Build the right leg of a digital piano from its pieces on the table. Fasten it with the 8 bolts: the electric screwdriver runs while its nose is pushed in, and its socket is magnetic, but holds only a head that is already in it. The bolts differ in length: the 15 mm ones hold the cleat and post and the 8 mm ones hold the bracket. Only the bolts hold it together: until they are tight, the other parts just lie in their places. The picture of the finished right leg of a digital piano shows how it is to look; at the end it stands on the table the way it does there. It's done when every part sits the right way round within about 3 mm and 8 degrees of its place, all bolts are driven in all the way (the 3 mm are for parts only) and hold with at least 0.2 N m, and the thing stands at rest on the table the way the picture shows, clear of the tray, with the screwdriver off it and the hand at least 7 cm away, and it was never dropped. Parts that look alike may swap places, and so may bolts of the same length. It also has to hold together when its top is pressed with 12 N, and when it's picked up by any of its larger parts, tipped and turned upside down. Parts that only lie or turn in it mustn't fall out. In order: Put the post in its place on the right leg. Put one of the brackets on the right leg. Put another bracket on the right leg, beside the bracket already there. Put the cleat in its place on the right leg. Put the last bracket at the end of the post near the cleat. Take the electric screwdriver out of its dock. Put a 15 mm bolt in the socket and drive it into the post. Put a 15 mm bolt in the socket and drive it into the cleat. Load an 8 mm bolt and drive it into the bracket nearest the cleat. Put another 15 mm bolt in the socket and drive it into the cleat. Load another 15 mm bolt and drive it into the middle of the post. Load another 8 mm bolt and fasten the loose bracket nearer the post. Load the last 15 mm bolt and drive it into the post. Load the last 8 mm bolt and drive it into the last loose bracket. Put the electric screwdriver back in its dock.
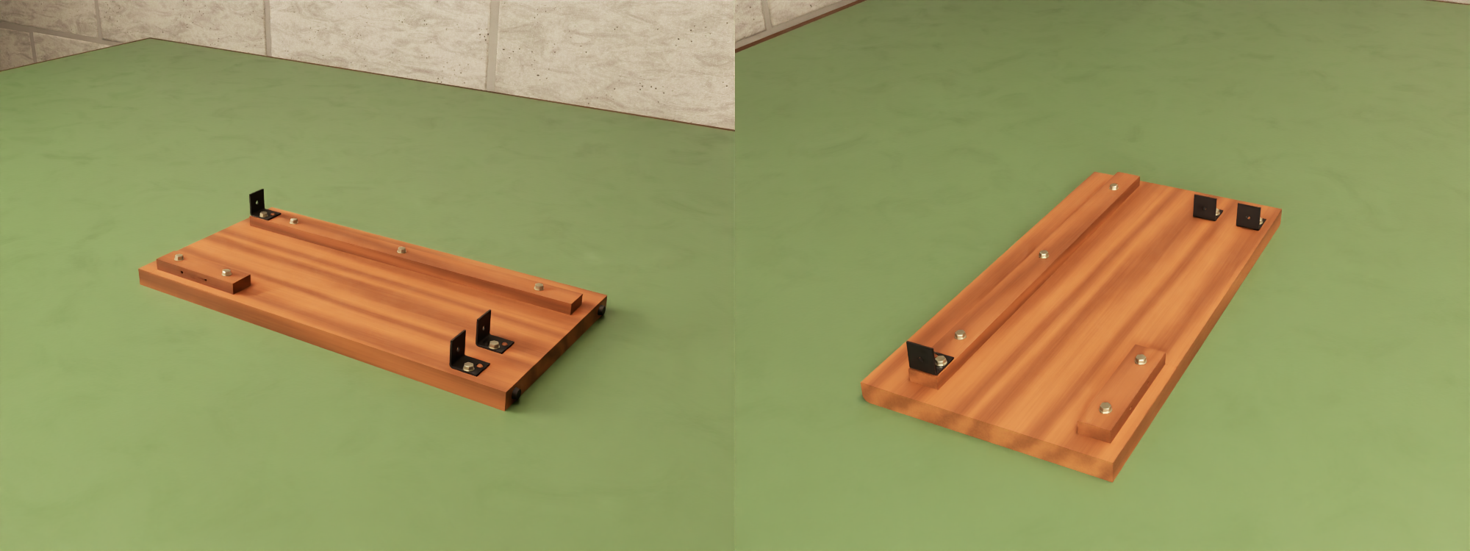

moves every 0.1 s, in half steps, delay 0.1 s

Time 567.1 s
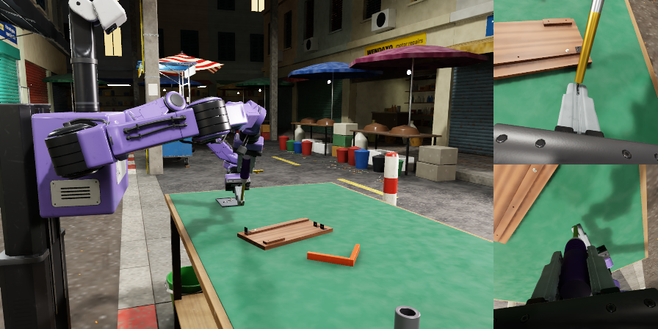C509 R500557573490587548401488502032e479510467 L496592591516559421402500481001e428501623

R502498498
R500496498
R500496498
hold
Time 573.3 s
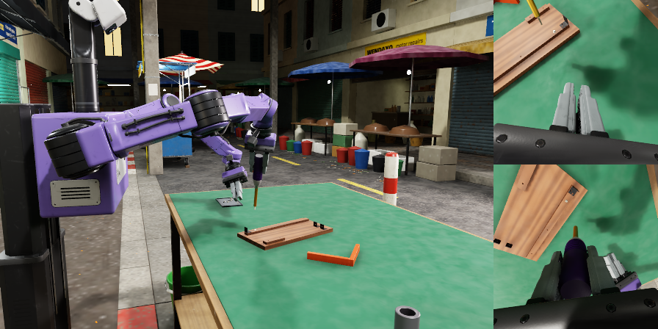C509 R513556559494596528401490514032e478506468 L492592609512567427411539522008e422504628

R571532423460500491500 L475516588531596426500
R551536445472500492500 L479514588529598428500
R532536468 L481514588527600432500
R516528484492500498500 L479514586527604434500
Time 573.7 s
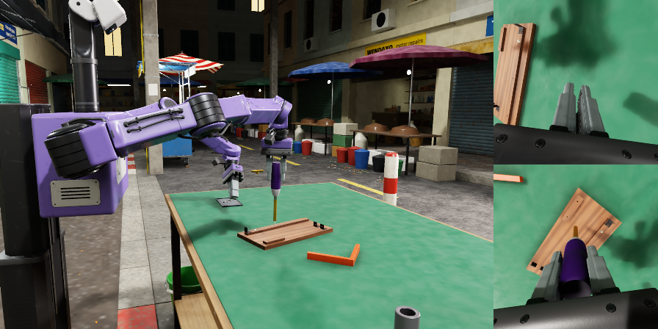C509 R527562545500600503401499515032e475509476 L487595626505577436467561572008e419509631

L479514586525606438500
L477512584523608440500
L477512584521610444500
L477512582521612446500
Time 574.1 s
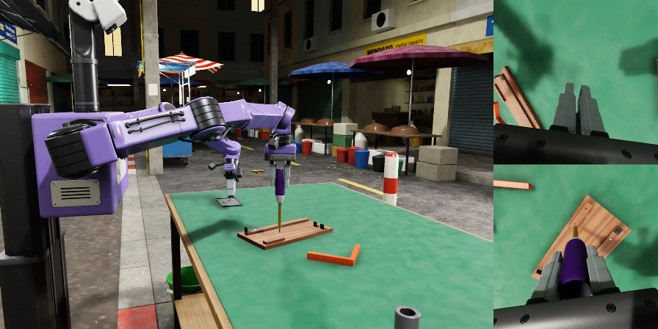C509 R528565544500600501401500515032e475510477 L484597640499585447536550579008e419513632

L477514582519614450500
L477514584517616454500
L475514586515618458500
L475512586513618462500
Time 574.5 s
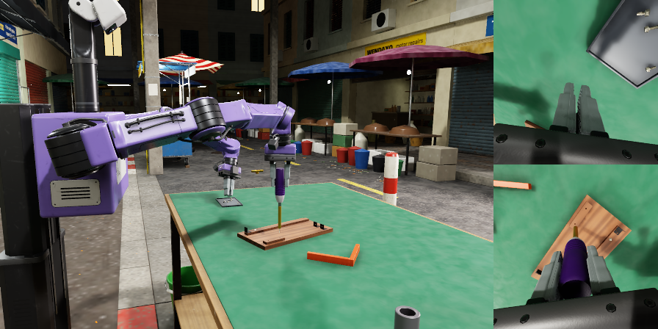C509 R528565544500600501401500515032e475510477 L480600655493591459588525540008e420518632

L477512586511620466500
L477516580510614470500
L479520566508600476500
L483524550506576484500
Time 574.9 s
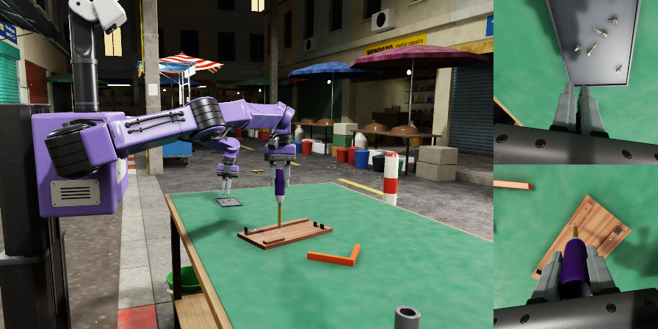C509 R528565544500600501401500515032e475510477 L477601667489595470598507484008e422523631

L490522530504550490500
L494518514502526494500
L498510504
hold
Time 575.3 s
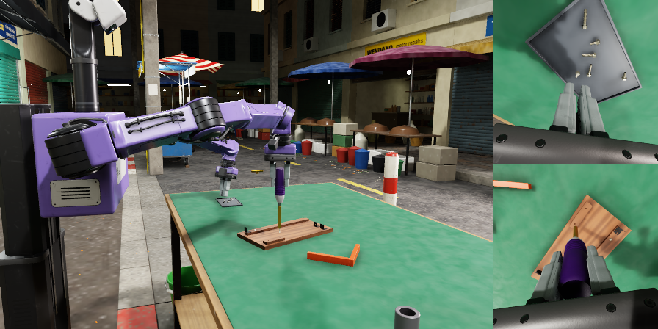C509 R528565544500600501401500515032e475510477 L475605673486596476586500450008e424527630

hold
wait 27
L498500500
R500506498e504510496 L498508498500502500500
R500514496 L496516496
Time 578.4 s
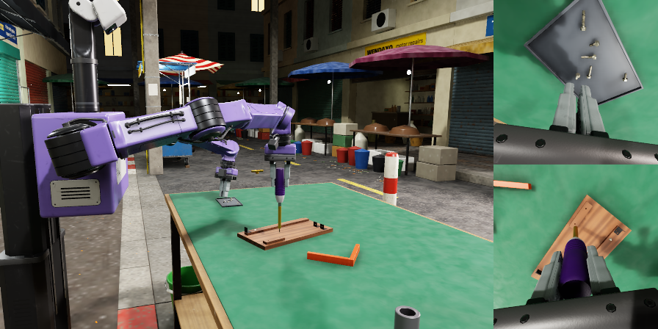C509 R528565544500600501401500515032e475510477 L475606673487596477586500450008e424527631

R502518496 L496528492
R504516498 L496534490
R502510498 L496530492
R500508498 L496520494500500500503
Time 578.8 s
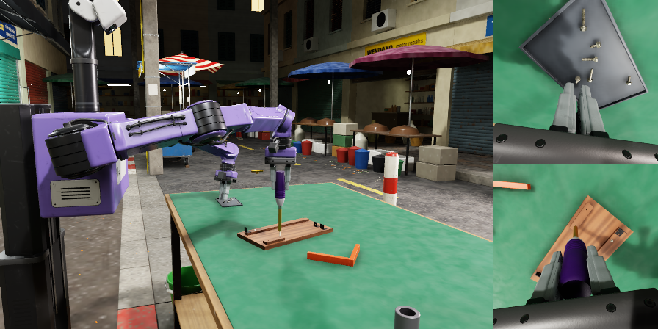C509 R529568543500600501401500515032e476512476 L474610672486596477586500449008e424529630

R498504500 L498508498500500500503
L498502498500500500490
hold
R498498500
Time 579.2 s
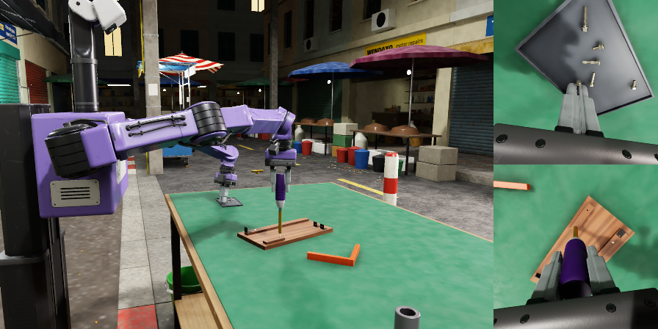C509 R528569543500600501401500515032e476512476 L474612672487596477586500449001e424529630

R500498498
R502498496
R504500500
hold
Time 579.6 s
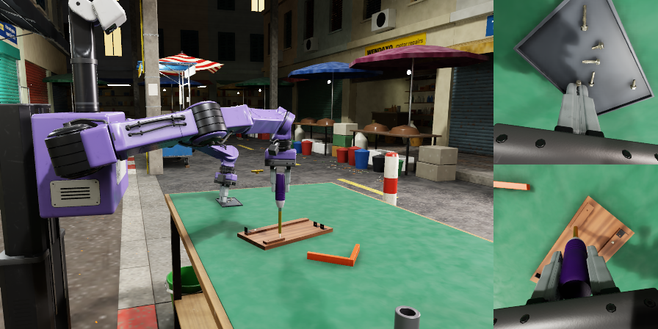C509 R529569543500600501401500515032e476512476 L474612672486596477586500449002e424529630

R498500504
R494500504
R494500502
R496500498
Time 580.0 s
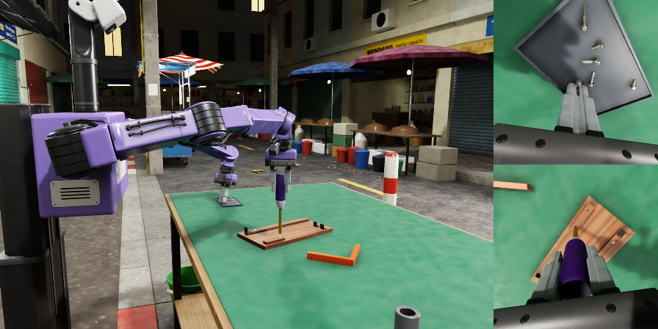C509 R528569543500600501401500515032e476512476 L474612672487596477586500449002e424529630

R502500496500500500500
R506500498
hold
R502498504
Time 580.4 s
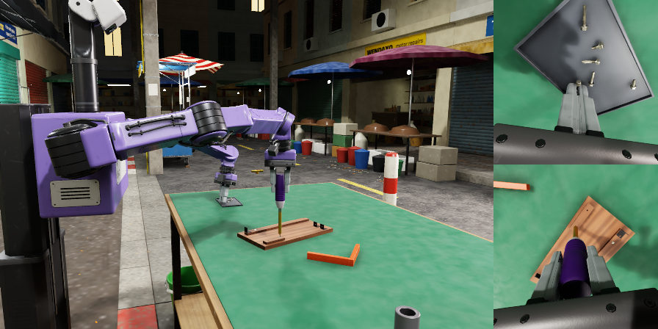C509 R529570543500600501401500515032e476513476 L474612672486596477586500449002e424529630

hold
R498498502
hold
R500500500
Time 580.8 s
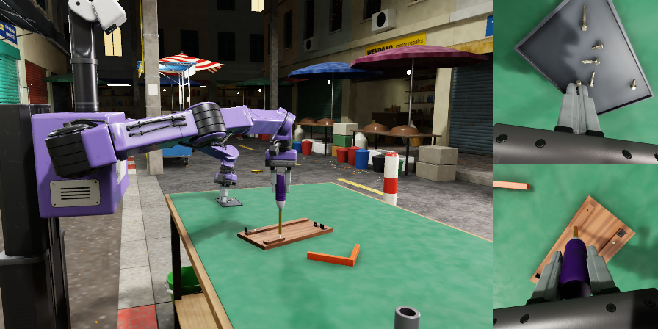C509 R529570543500600501401500515032e476513477 L474612672486596477586500449002e424529630

hold
hold
R500500500
hold
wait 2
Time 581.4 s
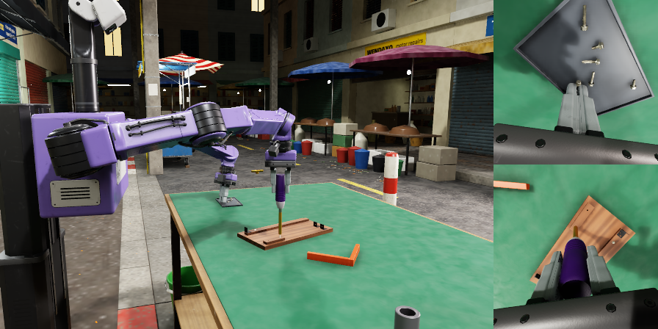C509 R529570543500600501401500515032e476513476 L474612672486596477586500449002e424529630

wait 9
R500500500 L500498500
R500502500 L502490502
R500506500 L506474500
R500508500 L512456498
R500508500 L520444482500498500500
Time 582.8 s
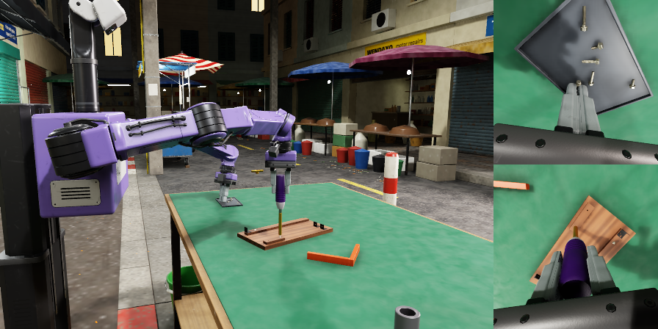C509 R529571543500600501401500515032e476513476 L475610672487596477586500449002e424527631

R498506500 L525438462500494502500
R498506500 L533444435502478506500
R500508498 L541452415504456510500
R502510498 L545468403506430516500
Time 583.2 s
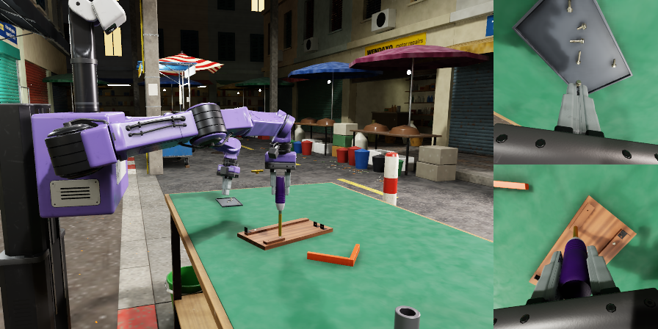C509 R528572543500600501401500515032e476513476 L479600665487596477589501455002e422518631

R504510500 L547480401508408522500e502456492
L544488399508392526500
R502506504 L542490399508384530500
L540492397508380530500
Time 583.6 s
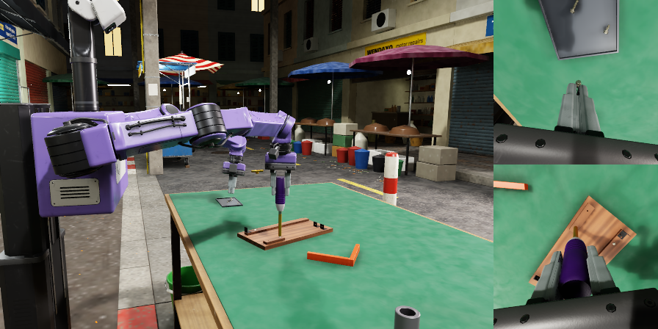C509 R528572543500600501401500515032e476513477 L486596649488596475599514505002e423511630

R502508502500500498500 L542492395508380532500
R502508500 L542492395508380532500
L544490393507380534500
L544490395507380534500
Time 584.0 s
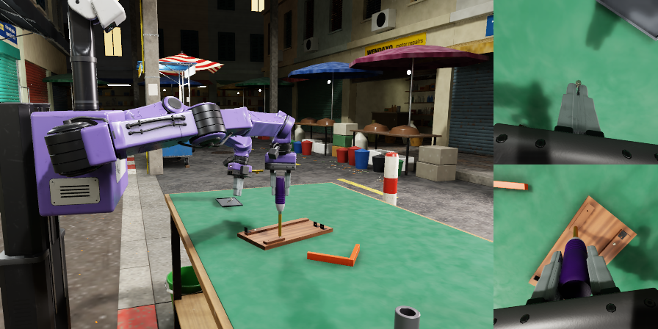C509 R528572544500600500401500515032e476513477 L492595635489595472575526560002e427505626

L542488395507382536500
R502506500 L542492399507382538500
L542494399505382538500
L542498399505382538500
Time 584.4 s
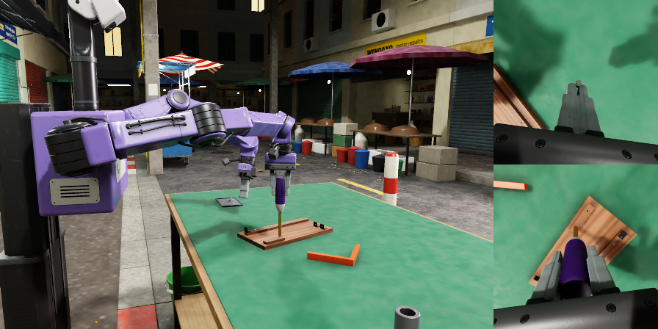C509 R528572543500600500401500515032e476513477 L499594617490594469514532594002e434499617

R502508500 L545496401505382538500
L545492401505382540500
L546490399505382540500
R502508500 L545490401503388540500
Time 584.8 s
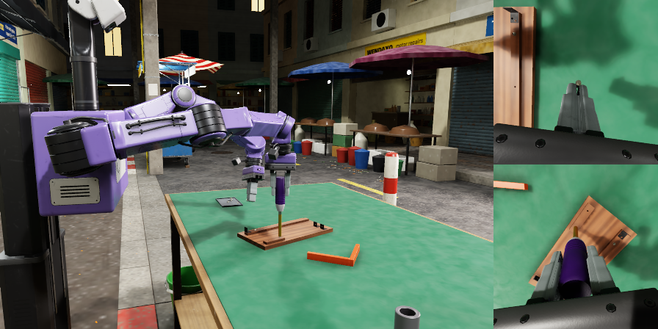C509 R528573543500600501401500515032e476513477 L507592598492593465439523575002e444495602

L543490407503396538500
R502510500 L535492423500414530500
L525494444500438522500
L516496468500462514500
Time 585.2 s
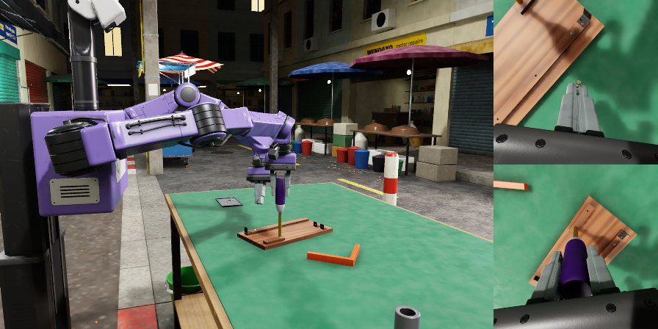C509 R528573543500600501401500515032e476513477 L513591583494592462405505530002e448494592

L508498486
hold
L500502500500498500500
hold
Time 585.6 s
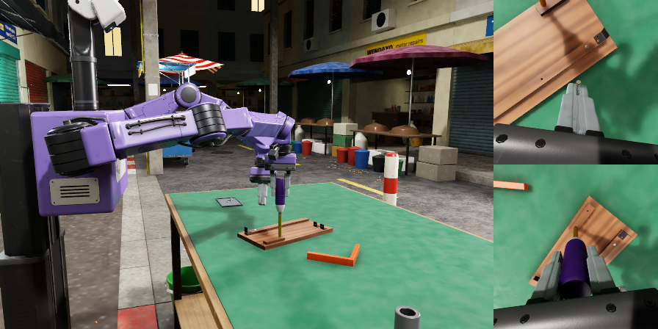C509 R528573543500600501401500515032e476513476 L515590580494592461402501518002e449494591

R502508500
L502500500
hold
R502510500
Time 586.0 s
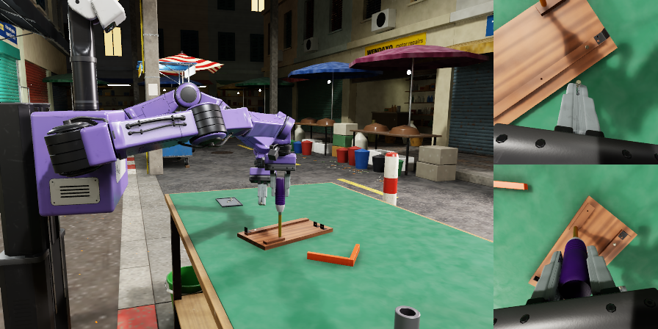C509 R528573543500600501401500515032e476513477 L514590580494592461402501518002e449494591

Re502510496
hold
hold
hold
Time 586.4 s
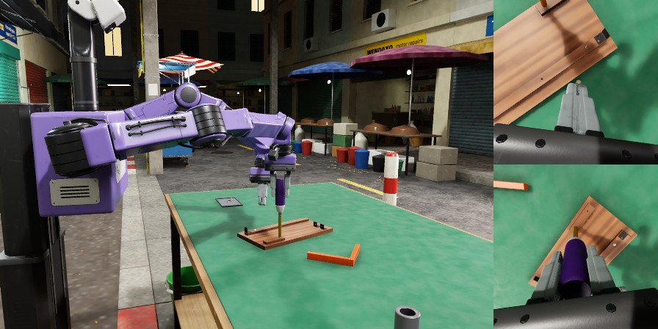C509 R528573543500600501401500515032e477514476 L514590580494592461402501518002e448494591

hold
hold
hold
hold
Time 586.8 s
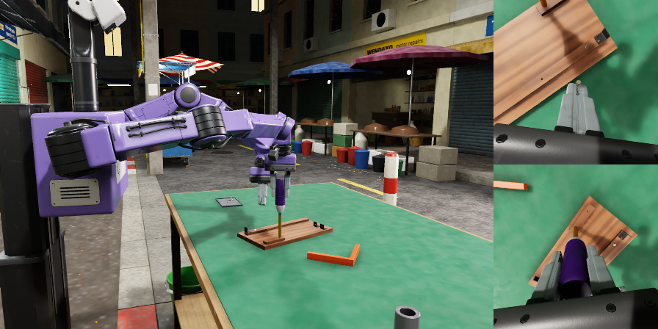C509 R528573543500600501401500515032e477514476 L515590580494592461402501518002e448494591

R502508500
hold
hold
R502508500
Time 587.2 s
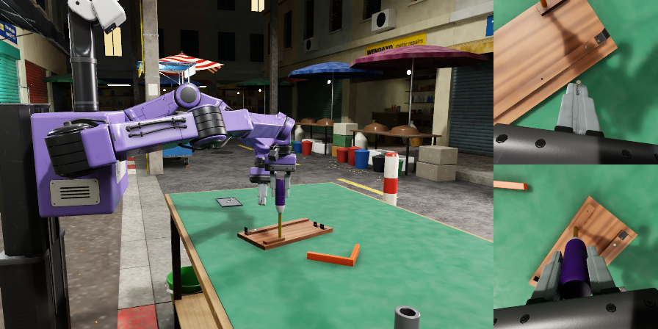C509 R528573543500600501401500515032e477514476 L515590580494592461402501518002e448494591

hold
R502508500
hold
R502508500
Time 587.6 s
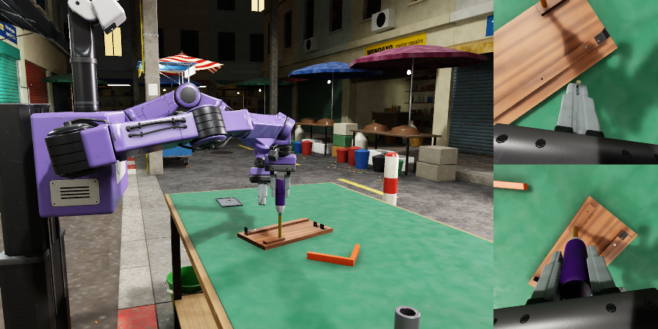C509 R528574543500600501401500515032e477514476 L515590580494592461402501518002e448494591

hold
hold
R504508500
hold
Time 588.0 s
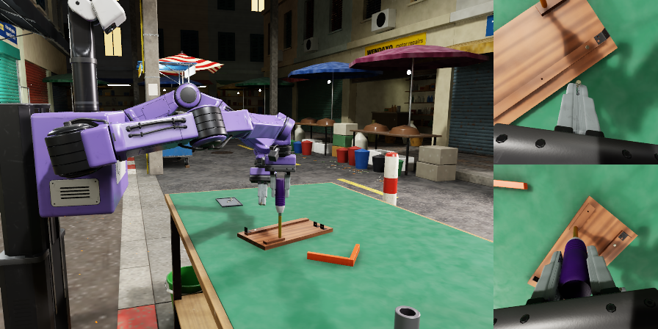C509 R528574543500600501401500514032e477514476 L515590580494592461402501518002e448494591

hold
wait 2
R502504500
R502498500
R502496500
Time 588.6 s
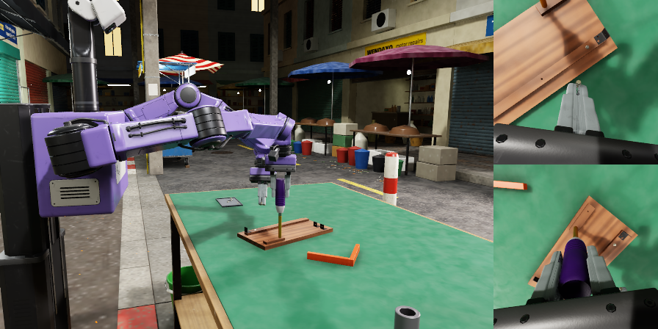C509 R528573543500600501401500515032e477514476 L515590580494592461402501518002e448494591

hold
hold
hold
hold
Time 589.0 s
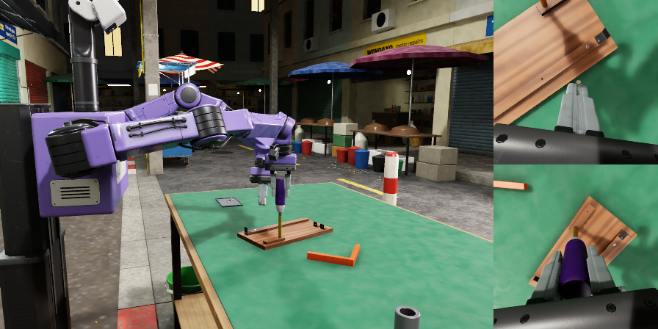C509 R528573543500600501401500515032e477514476 L515590580494592461402501518002e448494591

hold
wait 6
R502502498
R500502494504500498500
R498502486510500496500
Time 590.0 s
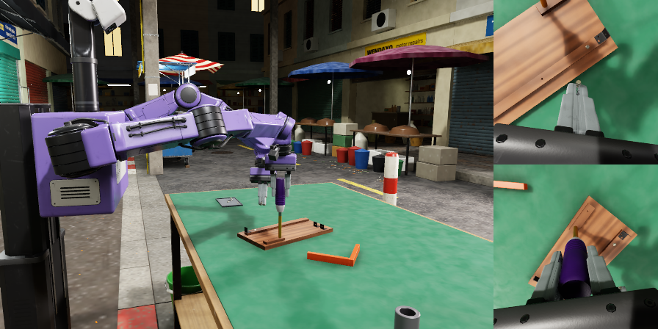C509 R528573543500600501401500515032e477514476 L515590580494592461402501518002e448494591

R496502474520500494500
R493504462530500492500
R493506452536500491500
R493508446540500491500
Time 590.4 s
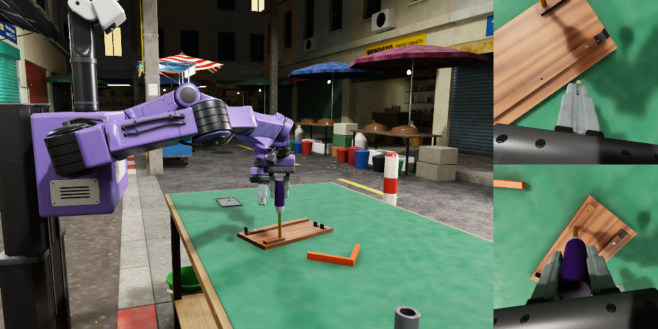C509 R527573538504599517401502515032e481510457 L514590580494592461402501518002e448494591

R493512442540500491500
R491512442538500489500e494524364
R489506448532500492500
R489498456524502492500
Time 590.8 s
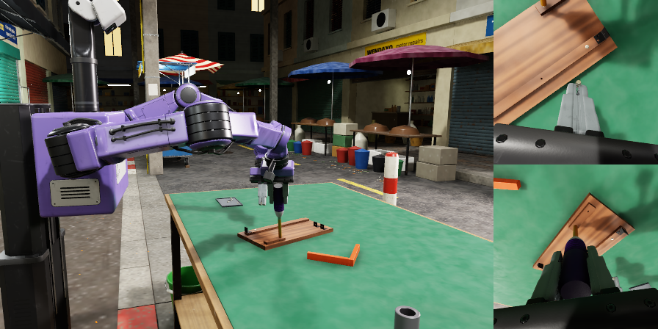C509 R526575530509591541401503516031e481514433 L515591580494592461402501518002e448495591

R492488472514500496500
R494482486
hold
hold
